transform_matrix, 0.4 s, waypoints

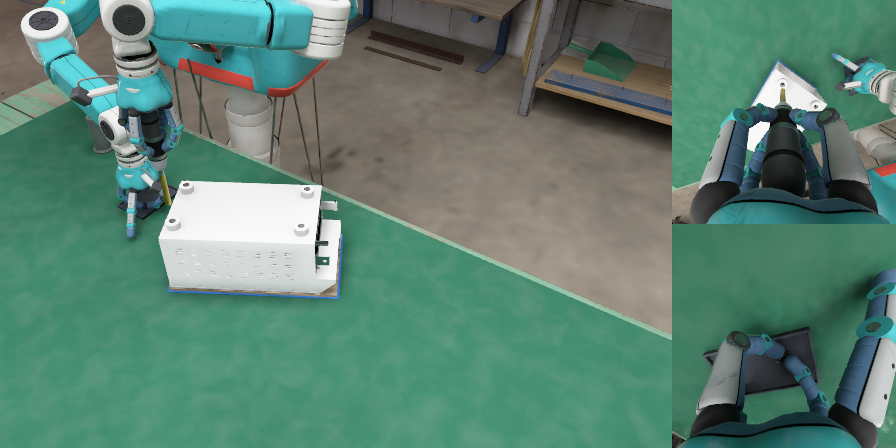R 436 35 3, -1 0 -100, 43 -91 0, 5, tips 0 -9 111, 96 0 108, 0 10 111, -96 0 109. L 557 242 307, 1 -2 -100, 25 -97 2, 22, tips 0 17 123, 18 0 122, 0 -18 122, -17 0 122. Base. Camera 1129 886 848, -66 -36 -66, -48 87 0
right matrix: 0.905 0.425 -0.006 0.436 0.425 -0.905 0.001 0.035 -0.005 -0.003 -1.000 0.003; gripper: 0.005; thumb: 0.000 -0.009 0.111; index: 0.096 0.000 0.108; middle: 0.000 0.010 0.111; ring: -0.096 0.000 0.109
left matrix: 0.967 0.255 0.005 0.557 0.255 -0.967 -0.019 0.242 0.001 0.020 -1.000 0.307; gripper: 0.022; thumb: 0.000 0.017 0.123; index: 0.018 0.000 0.122; middle: 0.000 -0.018 0.122; ring: -0.017 0.000 0.122
base: 0.000 0.000 0.000

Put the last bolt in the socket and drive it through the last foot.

right matrix: 0.905 0.424 -0.003 0.436 0.424 -0.905 0.001 0.034 -0.002 -0.002 -1.000 0.000; gripper: 0.000; thumb: 0.000 -0.005 0.111; index: 0.096 0.000 0.109; middle: 0.000 0.005 0.111
left matrix: 0.967 0.254 0.005 0.557 0.254 -0.967 -0.019 0.242 0.000 0.020 -1.000 0.308; gripper: 0.007; thumb: 0.001 -0.010 0.105; index: -0.019 0.003 0.092; middle: 0.005 0.016 0.097; ring: 0.016 0.004 0.097
